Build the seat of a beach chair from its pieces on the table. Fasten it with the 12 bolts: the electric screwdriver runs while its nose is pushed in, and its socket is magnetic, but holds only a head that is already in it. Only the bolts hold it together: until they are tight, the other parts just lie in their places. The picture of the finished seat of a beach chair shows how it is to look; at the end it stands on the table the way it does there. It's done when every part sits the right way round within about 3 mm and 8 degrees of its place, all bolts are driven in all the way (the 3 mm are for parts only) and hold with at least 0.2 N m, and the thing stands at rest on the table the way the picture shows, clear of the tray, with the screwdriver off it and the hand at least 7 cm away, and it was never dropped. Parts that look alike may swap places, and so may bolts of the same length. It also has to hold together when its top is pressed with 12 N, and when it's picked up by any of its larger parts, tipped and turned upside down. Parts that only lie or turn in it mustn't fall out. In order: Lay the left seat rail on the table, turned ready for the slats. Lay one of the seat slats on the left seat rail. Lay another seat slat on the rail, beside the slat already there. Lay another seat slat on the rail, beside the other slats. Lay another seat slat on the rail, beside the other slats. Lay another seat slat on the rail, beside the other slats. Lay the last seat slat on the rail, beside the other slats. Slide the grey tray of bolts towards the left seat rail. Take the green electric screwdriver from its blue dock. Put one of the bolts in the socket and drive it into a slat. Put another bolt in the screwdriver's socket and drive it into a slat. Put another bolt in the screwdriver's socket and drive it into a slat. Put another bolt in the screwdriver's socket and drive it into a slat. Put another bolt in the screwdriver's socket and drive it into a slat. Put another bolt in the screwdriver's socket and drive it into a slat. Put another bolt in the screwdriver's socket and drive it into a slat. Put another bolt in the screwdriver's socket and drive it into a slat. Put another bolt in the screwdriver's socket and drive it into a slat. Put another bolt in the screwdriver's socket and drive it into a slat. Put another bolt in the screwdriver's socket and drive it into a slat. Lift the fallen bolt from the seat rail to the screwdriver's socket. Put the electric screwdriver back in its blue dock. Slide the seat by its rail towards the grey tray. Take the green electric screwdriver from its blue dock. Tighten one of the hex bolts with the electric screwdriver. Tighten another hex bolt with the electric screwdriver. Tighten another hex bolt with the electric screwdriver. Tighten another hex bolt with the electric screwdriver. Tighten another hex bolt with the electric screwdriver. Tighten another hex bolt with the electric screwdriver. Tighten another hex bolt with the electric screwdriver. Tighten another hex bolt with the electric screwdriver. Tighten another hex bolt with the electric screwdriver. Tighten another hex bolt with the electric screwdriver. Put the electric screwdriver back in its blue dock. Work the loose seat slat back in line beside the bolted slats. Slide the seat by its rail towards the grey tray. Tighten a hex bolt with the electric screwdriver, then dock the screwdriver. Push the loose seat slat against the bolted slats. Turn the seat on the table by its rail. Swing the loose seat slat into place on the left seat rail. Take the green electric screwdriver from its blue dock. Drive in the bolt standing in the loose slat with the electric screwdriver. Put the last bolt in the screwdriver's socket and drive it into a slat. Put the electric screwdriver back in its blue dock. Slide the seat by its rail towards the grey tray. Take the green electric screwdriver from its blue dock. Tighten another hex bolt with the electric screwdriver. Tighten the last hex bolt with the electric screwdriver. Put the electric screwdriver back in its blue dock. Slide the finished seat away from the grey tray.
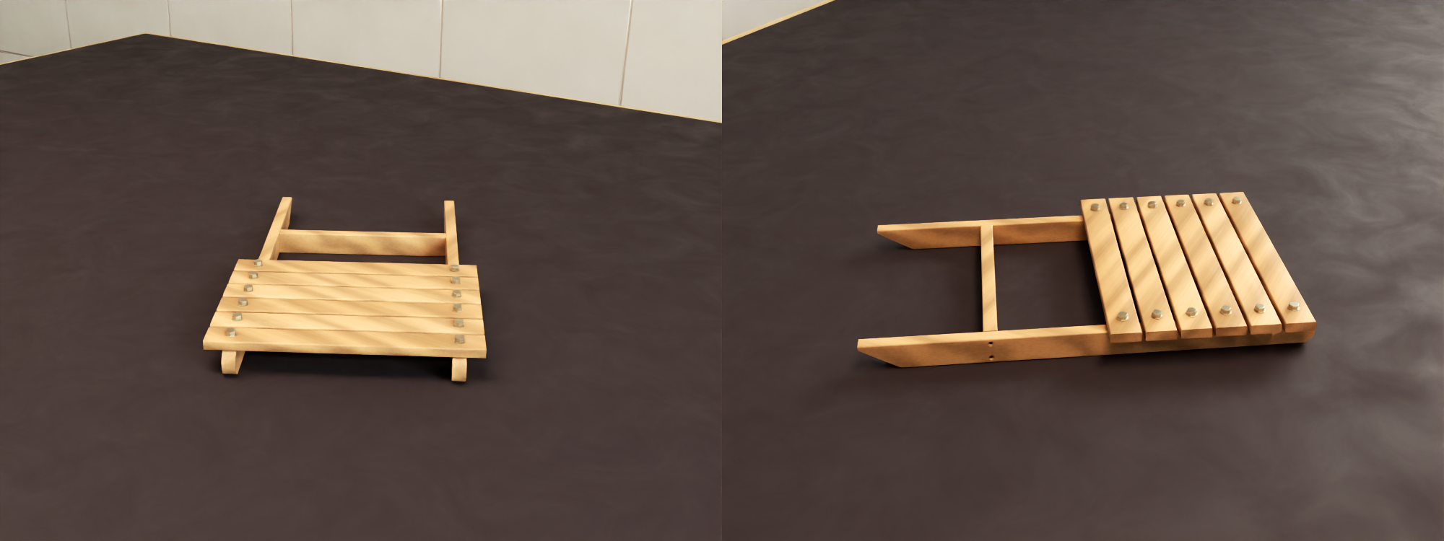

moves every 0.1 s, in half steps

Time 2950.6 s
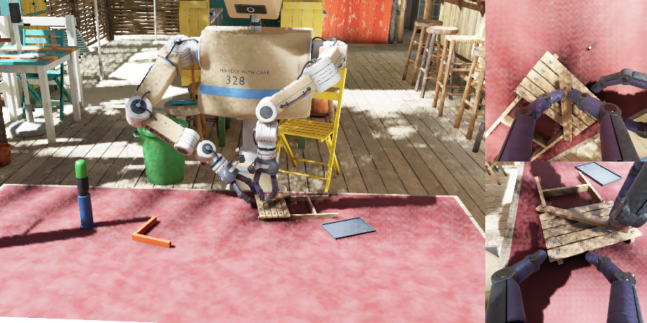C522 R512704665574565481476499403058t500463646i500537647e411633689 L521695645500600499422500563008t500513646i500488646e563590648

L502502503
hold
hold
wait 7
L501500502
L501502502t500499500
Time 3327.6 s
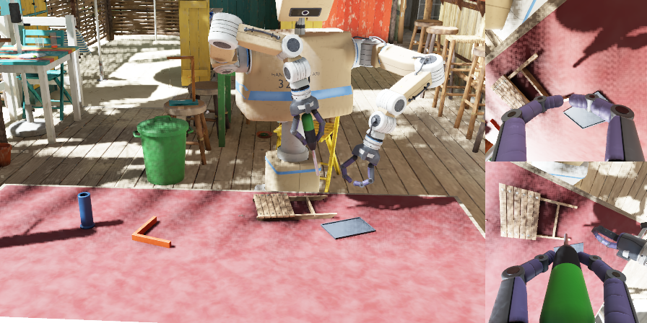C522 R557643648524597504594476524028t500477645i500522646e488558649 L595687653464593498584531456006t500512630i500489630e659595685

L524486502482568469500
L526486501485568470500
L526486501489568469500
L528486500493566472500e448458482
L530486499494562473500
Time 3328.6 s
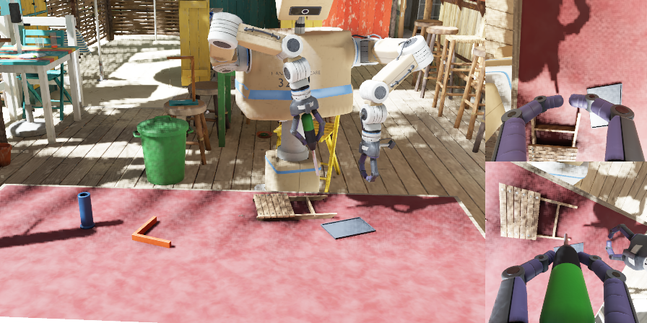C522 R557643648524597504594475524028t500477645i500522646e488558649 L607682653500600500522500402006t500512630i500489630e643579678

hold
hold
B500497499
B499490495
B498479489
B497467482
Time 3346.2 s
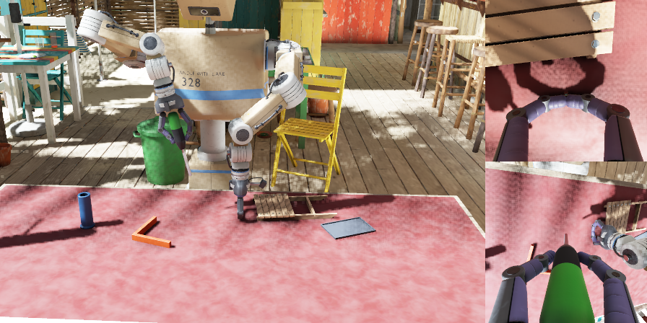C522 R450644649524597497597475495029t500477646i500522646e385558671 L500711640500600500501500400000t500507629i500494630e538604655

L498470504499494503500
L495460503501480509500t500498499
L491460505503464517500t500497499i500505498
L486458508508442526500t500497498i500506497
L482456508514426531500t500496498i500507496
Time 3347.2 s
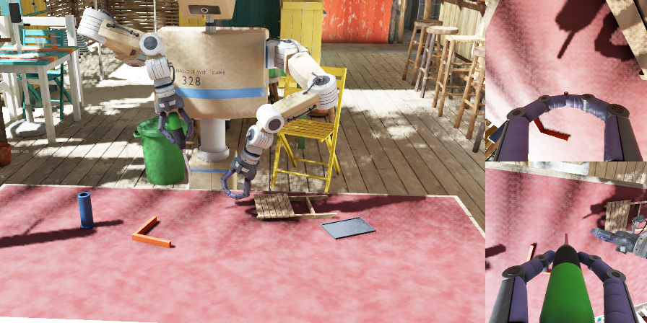C522 R451644649524597497597475495029t500477646i500522646e385557671 L490692642455589503580542457000t500507630i500494630e568607660

L473472509555418540500
L472476512562422540500
L469478514567426540500e533548537
L465482516571432540500
L463486517576438539500t500497498
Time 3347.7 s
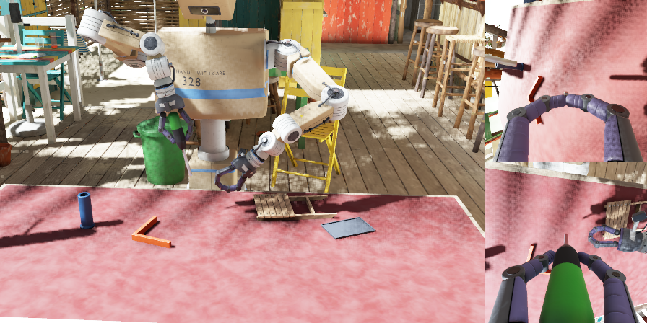C522 R451644649524597497597476495029t500477646i500522646e385558671 L481686644425566505561566544000t500507630i500494630e578620670

L459490517582442538500
L454494517587448538500
L452496516584458537500
L451500515579466533500
L456502512563476526500
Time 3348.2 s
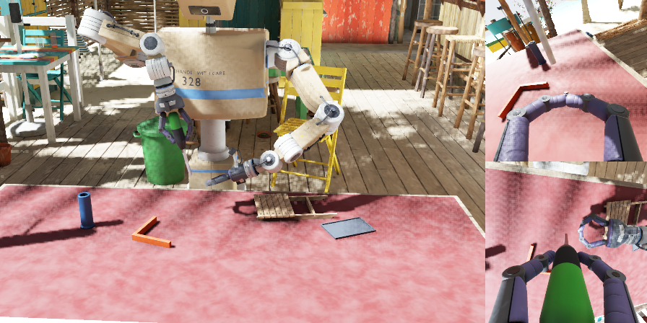C522 R451643649524597497597476495029t500477646i500522646e385558671 L471684648407537506517528595000t500507630i500494630e574636679

L461504509546484520500
L466504506525492511500
L466504506509496504500
L474502503
L488500503
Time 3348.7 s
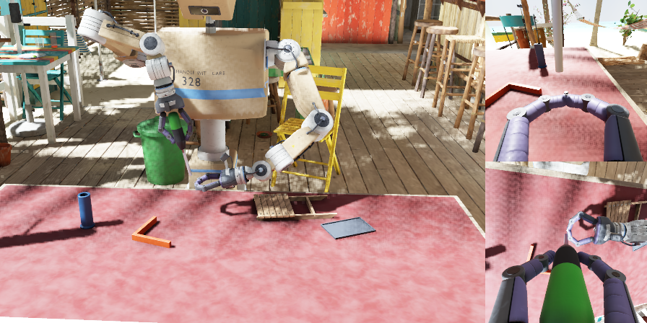C522 R450644649524597497597476495029t500477646i500522646e385558671 L461686649403524505505500600000t500507630i500494630e566642681

hold
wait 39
Lt500497499
Li500505497
hold
hold
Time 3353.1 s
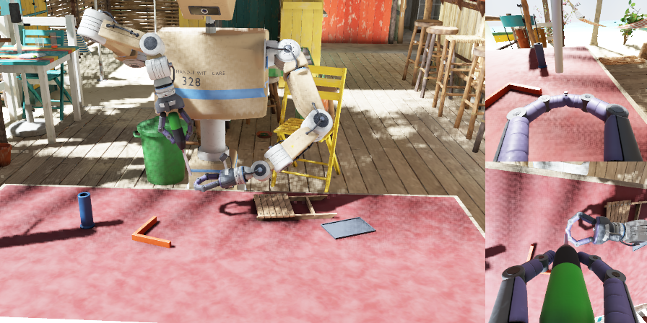C522 R450644649524597497597475495029t500477646i500522646e385558671 L460686649403524505505500600000t500506630i500494630e566642681

hold
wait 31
R502504508
R507516512
R510522513
R507520508
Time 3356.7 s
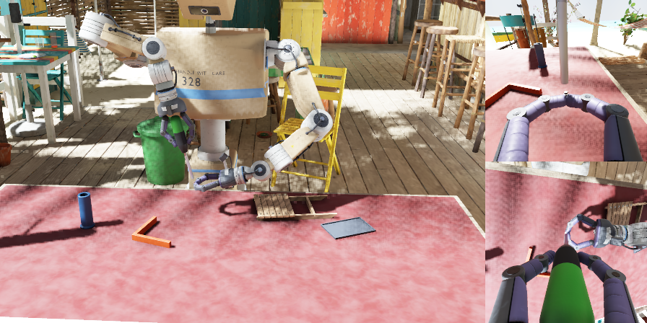C522 R452648650524597497597476495029t500477646i500522646e386560670 L460686649403524505505500600000t500506630i500494630e566642681

R503510505
hold
R499496503 L499496503
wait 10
R499498503
R501500502
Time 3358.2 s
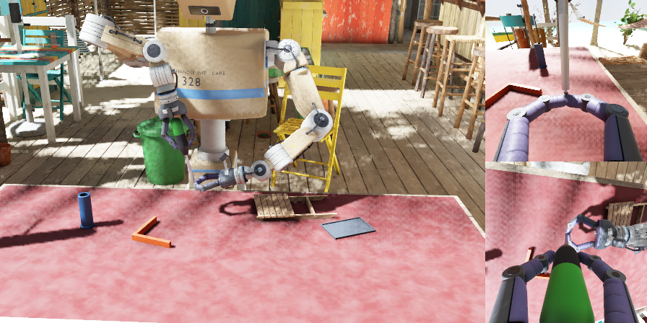C522 R452649650524597497597476495029t500477646i500522646e387561669 L460686649403524505505500600000t500506630i500494630e566642681

R501500502
R501500502
R501502502
R501502502
R499502503
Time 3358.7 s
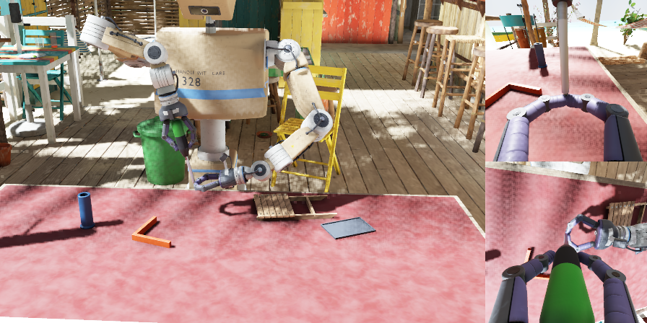C522 R453650650524597497597476495029t500477646i500522646e387562668 L460686649403524505505500600000t500506630i500494630e566642681

R499502503
R500502504
R502502503
R502504503
R501504502
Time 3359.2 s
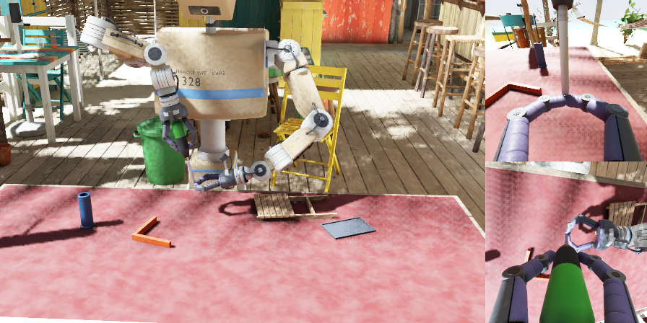C522 R453651650524597497597476495029t500477646i500522646e388563668 L461686649403524505505500600000t500506630i500494631e566642681

R501504502
R502504503
hold
hold
Lt500497498i500506496
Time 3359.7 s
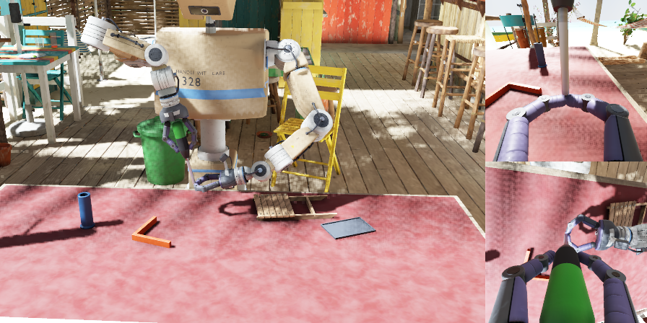C522 R453652650524597497597476495029t500477646i500522646e388563668 L461686649403524505505500600000t500507630i500494631e566642681

Lt500496497i500507496
R499498503 Li500508495
R499496503 Lt500495497i500509495
R499494503 Li500509494
R499494503 Lt500494496i500510494
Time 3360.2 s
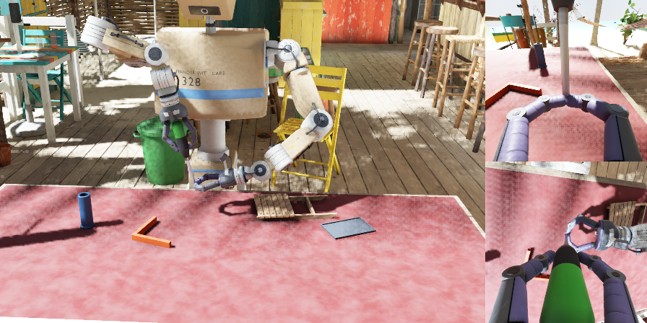C522 R453651650524597497597476495029t500477646i500522646e388563668 L460686649403524505505500600000t500507630i500494631e566642681

R499494503 Li500511493
Lt500493496
Lt500493495i500512492
Lt500492495i500513492
Li500514491
Lt500491494i500514490
Li500515490
Lt500490493i500516489
Li500517488
hold
Lt500489492i500518487
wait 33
L499498503t500493496i500511493
R498494504 Lt500499499i500502499
R498492504 Lt500502500i500498500
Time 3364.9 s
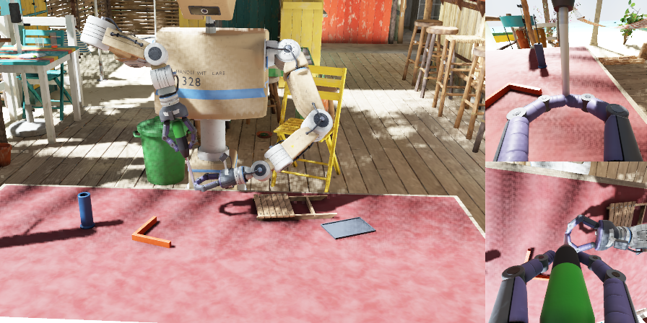C522 R453651650524597497597476495029t500477646i500522646e388563668 L460686649403524505505500600000t500507630i500494631e566642681

Lt500504500i500496500
R498488501 Lt500508500i500492500
R495480503
R493474504 Lt500504500
R493472504 Li500498500
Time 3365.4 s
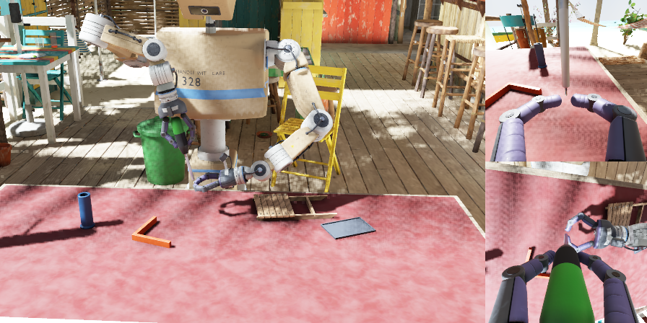C522 R452647651524597497597475496029t500477646i500522646e386561669 L460686649403524505505500600012t500515630i500486631e566642681

R494476501
R497486502
R499492503
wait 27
Ri500470487
hold
hold
hold
hold
hold
hold
hold
hold
hold
hold
hold
hold
hold
hold
hold
hold
hold
hold
hold
hold
hold
hold
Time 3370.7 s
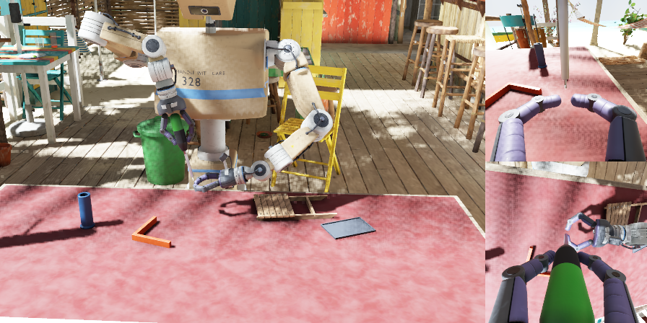C522 R452645650524597497597475495029t500477646i500522646e386559670 L460686649403524505505500600012t500515630i500486631e566642681

R485496495500500504500 L512494500501506497500
R469494486501500509500 L527490498500512493500
R456494477502500515500e512484505 L532486503498516489500e513460467
R452494472501500522500 L525480511497520488500
R451496471501500525500 L512480514497518488500
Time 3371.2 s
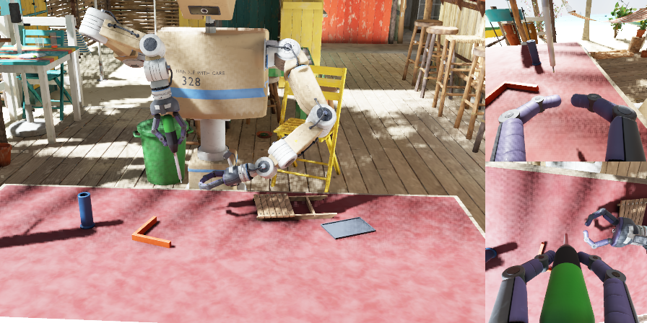C522 R443645646514599499599486495029t500477646i500522646e388556671 L466684649406530514515500599012t500515630i500486631e569636676

R453496474501500522500 L496484516499512491500
R458496480501502518500 L492492514500508496500
R469496486500502512500 L495494507
R482496492
R492496498499500503500
